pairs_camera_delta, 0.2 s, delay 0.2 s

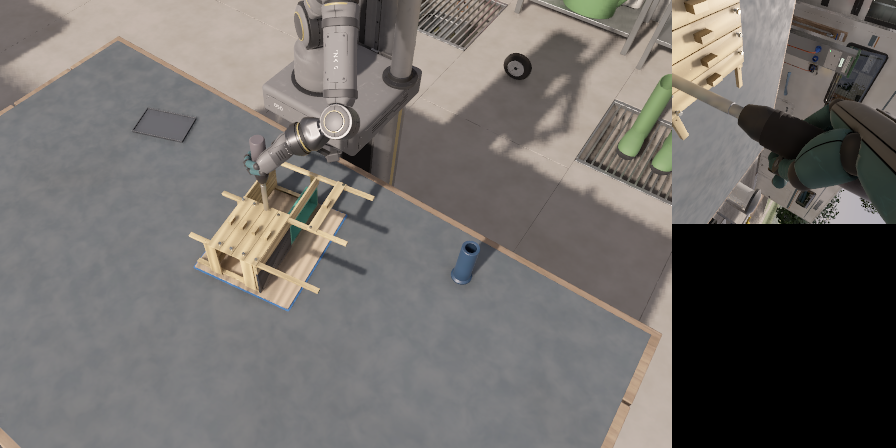R -174 -131 1186, -65 -13 75, -61 68 -41, 0, tips 13 42 102, 17 47 103, 4 32 101. Base. Camera 1138, 1 -59 -81

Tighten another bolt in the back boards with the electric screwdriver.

position x=+0 y=+2 z=+4 rotation rx=-1.7 ry=+2.0 rz=-1.5 grip=+1 thumb thumb_x=+8 thumb_y=+26 thumb_z=-17 index index_x=+0 index_y=-20 index_z=-11 middle middle_x=+0 middle_y=-1 middle_z=+0 | base forward=+0 left=+0 turn_left=+0.0
